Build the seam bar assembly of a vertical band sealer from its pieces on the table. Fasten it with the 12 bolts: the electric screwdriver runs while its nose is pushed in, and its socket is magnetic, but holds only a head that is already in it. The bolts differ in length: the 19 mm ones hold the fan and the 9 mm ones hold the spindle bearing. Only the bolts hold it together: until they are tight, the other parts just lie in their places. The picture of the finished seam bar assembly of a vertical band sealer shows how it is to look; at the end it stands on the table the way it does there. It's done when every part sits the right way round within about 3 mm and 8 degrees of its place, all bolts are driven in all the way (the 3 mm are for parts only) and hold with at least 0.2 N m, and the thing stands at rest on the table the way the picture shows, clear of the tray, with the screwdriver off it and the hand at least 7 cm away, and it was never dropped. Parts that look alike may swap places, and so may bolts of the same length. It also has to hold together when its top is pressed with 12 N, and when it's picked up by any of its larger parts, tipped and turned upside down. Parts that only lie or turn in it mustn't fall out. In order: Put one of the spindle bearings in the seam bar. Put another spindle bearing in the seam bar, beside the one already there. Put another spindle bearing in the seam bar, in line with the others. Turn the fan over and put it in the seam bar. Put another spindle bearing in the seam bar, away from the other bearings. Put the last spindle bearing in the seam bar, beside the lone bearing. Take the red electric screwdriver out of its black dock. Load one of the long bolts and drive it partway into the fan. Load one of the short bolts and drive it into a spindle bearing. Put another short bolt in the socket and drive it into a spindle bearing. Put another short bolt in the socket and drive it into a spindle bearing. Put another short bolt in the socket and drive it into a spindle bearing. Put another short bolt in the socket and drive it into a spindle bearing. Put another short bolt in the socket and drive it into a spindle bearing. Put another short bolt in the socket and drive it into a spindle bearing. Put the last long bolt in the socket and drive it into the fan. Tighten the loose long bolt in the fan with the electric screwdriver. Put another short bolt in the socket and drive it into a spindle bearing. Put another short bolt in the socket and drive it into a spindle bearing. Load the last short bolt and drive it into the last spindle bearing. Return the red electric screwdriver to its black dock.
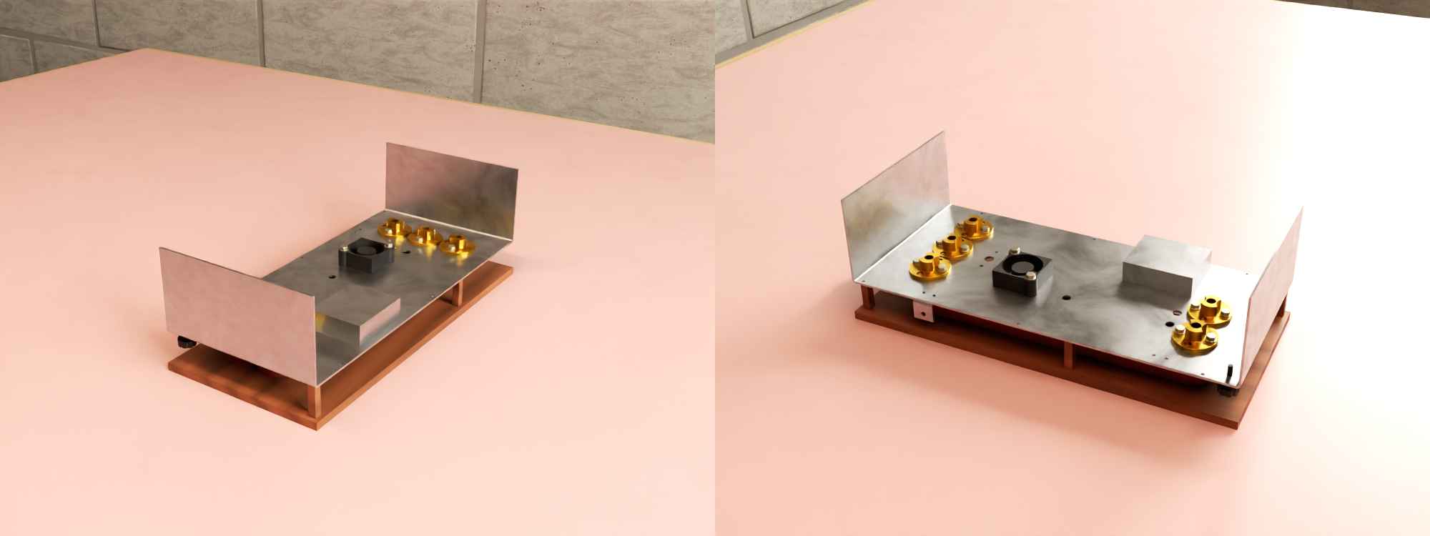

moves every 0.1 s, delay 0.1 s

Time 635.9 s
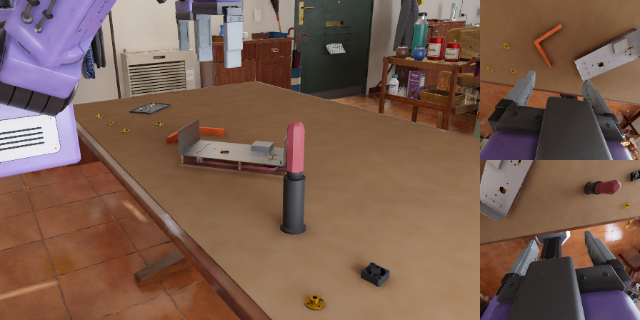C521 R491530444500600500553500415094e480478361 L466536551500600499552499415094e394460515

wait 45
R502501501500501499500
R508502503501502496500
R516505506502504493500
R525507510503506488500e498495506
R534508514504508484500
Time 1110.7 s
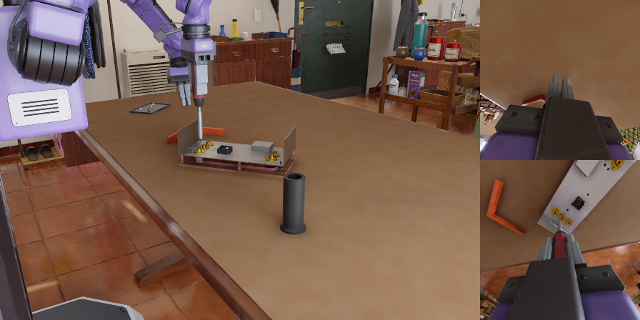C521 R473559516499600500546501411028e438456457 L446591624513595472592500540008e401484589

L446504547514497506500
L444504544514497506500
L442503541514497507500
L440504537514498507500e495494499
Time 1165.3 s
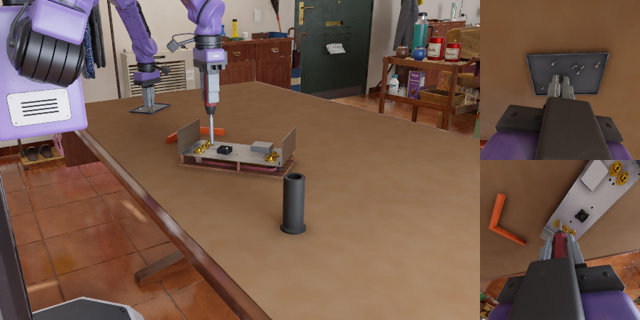C521 R480564521500600500545500411028e440461466 L411598653499600502555499584007e401487591

R500494499
R500492499
R500490500
R499487500
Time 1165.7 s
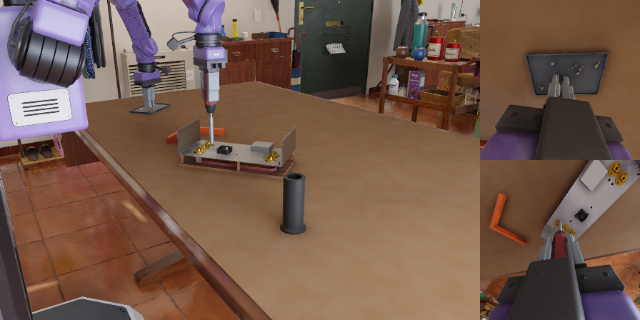C521 R480563521499600500545500411028e441460464 L411598654498600502555500584007e401487591

R499491500
hold
hold
hold
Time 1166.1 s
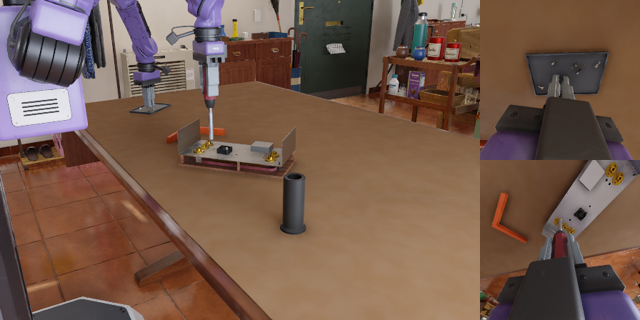C521 R480560521499600500545500411028e440459463 L411598653498600502555499584007e401487591

R500499500
hold
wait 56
L501501500500501500500
L502503499500502501500
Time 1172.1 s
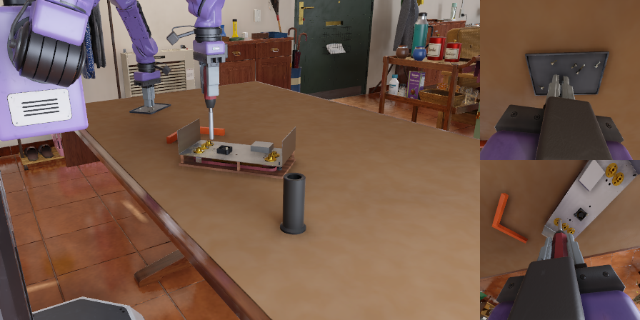C521 R480560521499600500545500411028e441459463 L411598653498600502555499584007e401487591

L502505499
L501506500500502500500
L500506500
L500505500
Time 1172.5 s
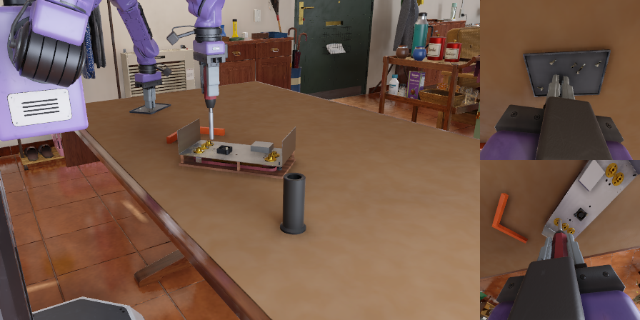C521 R480560521499600500545500411028e441459463 L412600653498600502557500582007e402488591

L500504500500500500500
L500503500
L500503499
L499503499
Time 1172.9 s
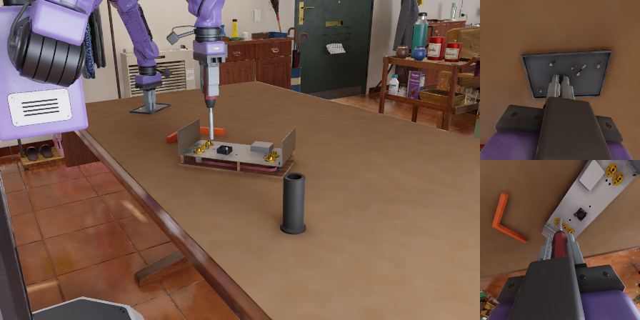C521 R480560521499600500545500411028e441459463 L412601653498600502557500582007e402489592

hold
L500500500
hold
hold
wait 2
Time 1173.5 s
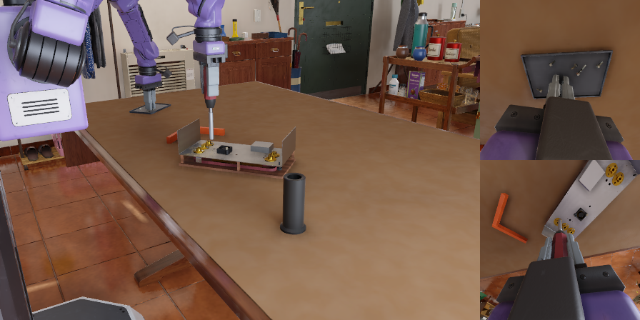C521 R480560521499600500545500411028e441459463 L412601653498600502557500582007e402489592

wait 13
L500500500500500500503
L500500500500500500503
hold
hold
hold
hold
L499500499500500500503
